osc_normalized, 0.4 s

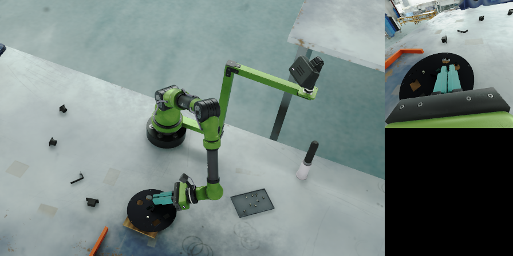R 348 115 807, 32 -88 -37, -94 -34 0, 6. Camera 1297 494 2383, -64 -19 -75, -37 92 9

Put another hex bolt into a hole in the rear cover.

[0.001, 0.000, 0.002, 0.000, 0.000, 0.000, 0.74]
